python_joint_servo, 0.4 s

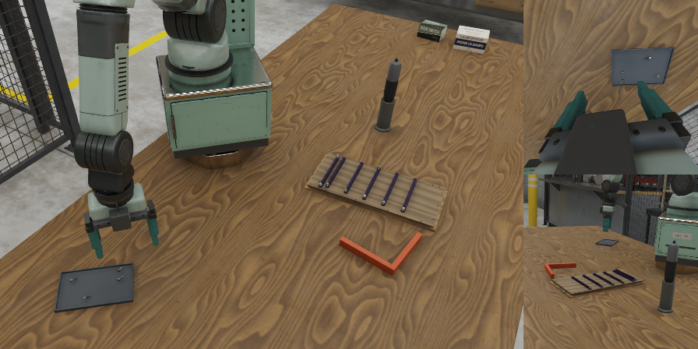R joints 29 45 1 112 -1 22 -32, 396 -241 103, 2 -1 -100, 8 -100 1, 94. Camera 1068 -148 809, -74 19 -65, 24 97 1
arm.servo_j([0.502, 0.791, 0.016, 1.956, -0.021, 0.377, -0.555])
arm.gripper.move(0.094)

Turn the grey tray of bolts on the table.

arm.servo_j([0.631, 0.814, -0.001, 1.895, 0.007, 0.431, -0.572])
